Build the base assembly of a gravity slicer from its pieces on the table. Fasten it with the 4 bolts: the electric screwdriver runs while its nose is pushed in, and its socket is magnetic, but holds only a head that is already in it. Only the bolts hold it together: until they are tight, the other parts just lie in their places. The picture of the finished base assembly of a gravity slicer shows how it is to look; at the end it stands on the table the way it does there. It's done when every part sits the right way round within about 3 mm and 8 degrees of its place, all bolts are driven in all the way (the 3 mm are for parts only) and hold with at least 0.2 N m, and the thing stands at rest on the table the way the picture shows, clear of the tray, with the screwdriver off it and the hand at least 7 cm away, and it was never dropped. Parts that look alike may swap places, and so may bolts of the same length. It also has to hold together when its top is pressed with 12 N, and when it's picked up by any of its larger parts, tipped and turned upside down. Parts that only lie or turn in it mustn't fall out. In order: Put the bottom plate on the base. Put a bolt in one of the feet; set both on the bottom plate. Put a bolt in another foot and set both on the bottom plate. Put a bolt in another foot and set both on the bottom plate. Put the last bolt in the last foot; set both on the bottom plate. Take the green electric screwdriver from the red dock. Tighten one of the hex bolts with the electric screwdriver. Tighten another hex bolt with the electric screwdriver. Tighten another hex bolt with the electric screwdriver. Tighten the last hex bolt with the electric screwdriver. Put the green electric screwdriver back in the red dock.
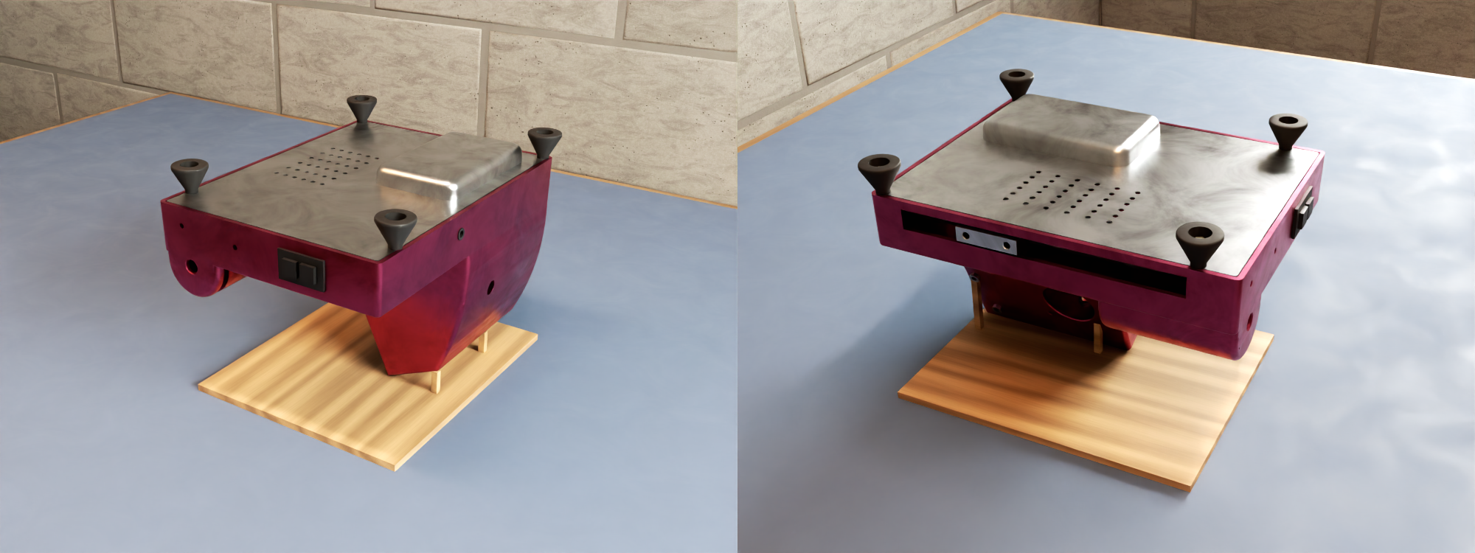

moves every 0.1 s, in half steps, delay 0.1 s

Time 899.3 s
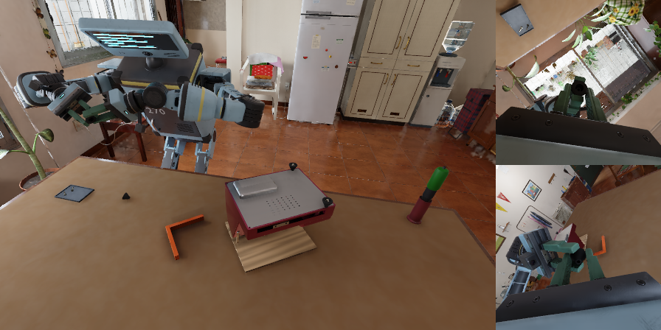C533 R385577425578532447439556444028e285584499 L383576426406529482488424437028e507578454

R498500501500500500509
R497498503
R495496504500500500503
R488494508
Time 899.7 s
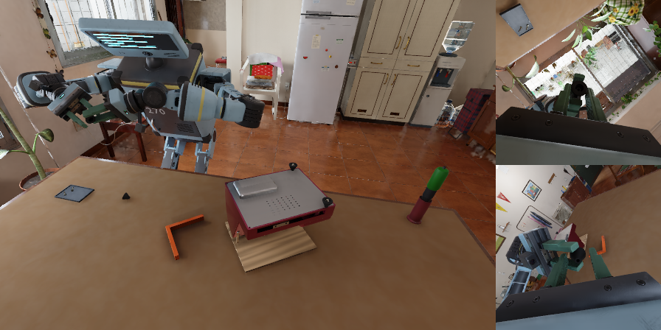C533 R385577425578532447439556444041e284584500 L383576426406529482488424437028e507578454

R481490514
R466486522 L500500500493502495500
R451482532 L500500500483506493500
R438490535502500509500 L500500500475510492500
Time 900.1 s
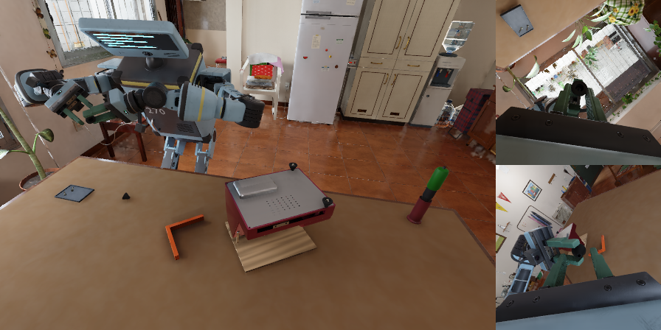C533 R379574429578532446439556444044e279584506 L383576426406531482486422440028e507578454

R431506536509500519495 L500502500470512489500
R431522530512502526500 L501502502468512488500
R435534522515502532496 L501502502467514489500e497490500
R439548515514500535500 L501502502467514489500
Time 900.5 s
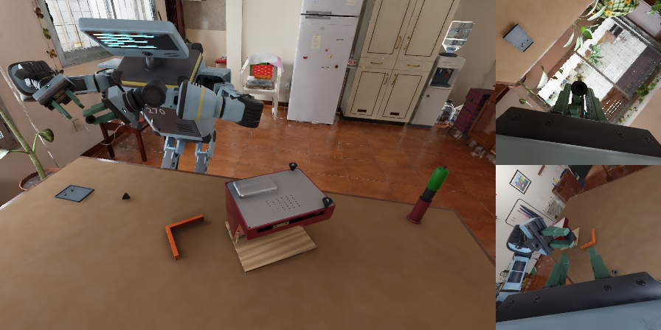C533 R365577436572546448431550448036e274581515 L383576426407534483475412460028e506577454

R444558514514500535495 L502502499467514489500
R442572513516500534500 L500502500468514488500
R443578510516500534496 L500500500468514488500
R441584508516500534500e495498510 L500500500467514489500
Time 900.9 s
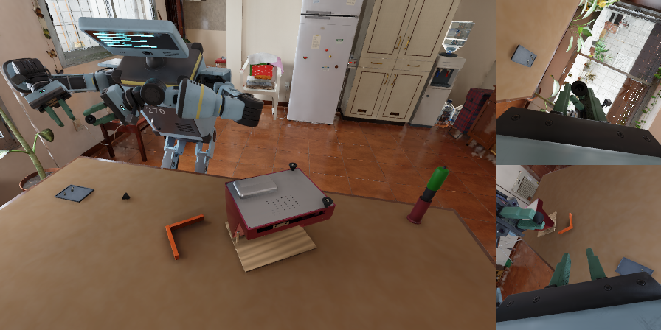C533 R352590439557568455420537453027e272580518 L383577426409537484465408486028e506576453

R443592507516500534500 L502502499467516489500
R449596505516500534500 L502502499467516489500
R454600502516500531500 L500502497468516491500
R461600504515500529500 L500504497470516489500
